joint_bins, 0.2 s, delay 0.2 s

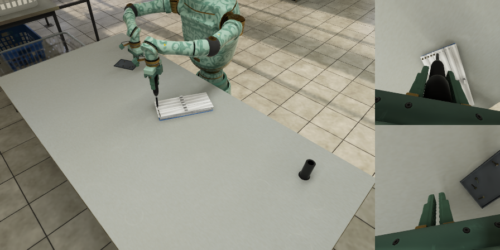R joints 92 47 -87 110 -135 102 35, 507 -199 70, 9 2 -100, -4 -100 -3, 8. L joints 106 23 -83 57 129 -121 14, 656 200 187, 1 0 -100, -89 -47 -1, 34. Torso joints 221. Base. Camera 1275 1115 965, -48 -53 -70, -73 68 -1

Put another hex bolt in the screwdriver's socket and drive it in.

116 139 140 120 144 131 153 21 128 128 128 128 128 128 128 57 128 128 128 128
